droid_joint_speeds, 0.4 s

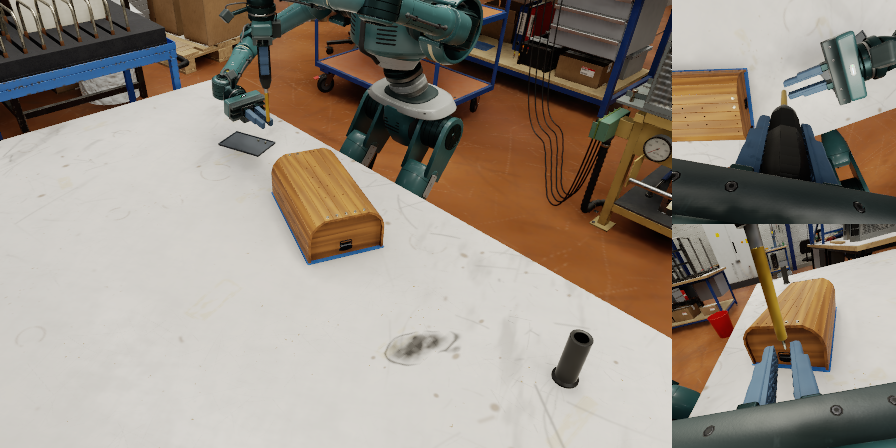R joints 41 47 -59 93 -38 51 -91, 448 -69 908, 1 99 -16, 100 -1 0, 15. L joints 112 3 -96 76 -68 91 35, 450 -52 1069, 0 0 -100, -60 -80 0, 31. Torso joints 376. Base. Camera 1225 1058 1586, -54 -59 -60, -74 67 1

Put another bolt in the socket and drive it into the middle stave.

[0.07, 0.25, -0.06, 0.10, -0.09, 0.05, 0.22, 0.84, 0.01, 0.26, 0.00, 0.29, -0.01, -0.01, 0.03, 1.00, 0.000, 0.000, 0.000, 0.000]
